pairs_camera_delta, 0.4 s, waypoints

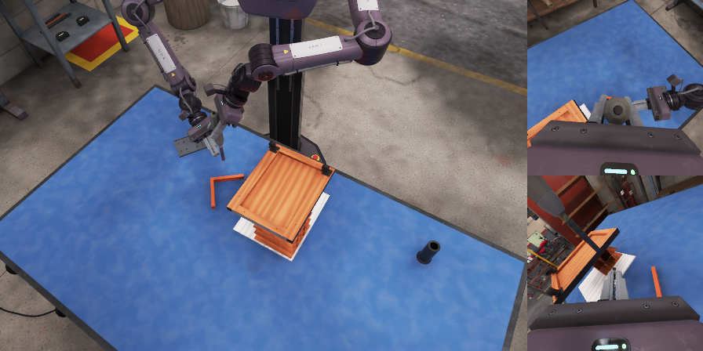R -174 -83 1284, 46 87 -18, -82 50 29, 2. L -154 -138 1096, -52 61 60, -28 -79 55, 30. Base. Camera 1186, -4 -56 -83

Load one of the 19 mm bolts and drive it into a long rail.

R: position x=+19 y=+19 z=-13 rotation rx=-24.0 ry=-14.9 rz=+5.6 grip=+2 | L: position x=+0 y=-1 z=-1 rotation rx=+0.1 ry=+0.0 rz=+0.0 grip=-30 | base forward=+0 left=+0 turn_left=+0.0
